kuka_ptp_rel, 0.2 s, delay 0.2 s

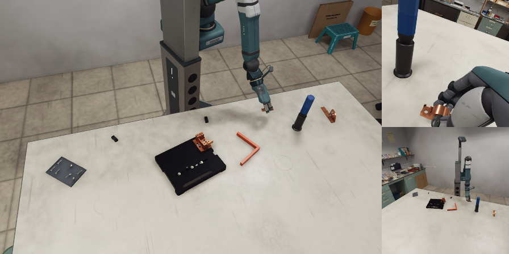R joints 91 44 118 -24 35, 78 -552 62, 34 -17 -92, -48 -88 -1, 10, tips 14 34 125, 25 58 126, 6 60 126. Torso joints 636. Base. Camera -775 -1146 1047, 35 54 -76, 84 -54 0

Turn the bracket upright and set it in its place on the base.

PTP_REL {A1 -0.10, A2 0.01, A3 0.00, A4 -0.02, A5 0.04}
GRIP(0.0)
SET_base({forward 2.2, left 0.0, turn_left 0.01})
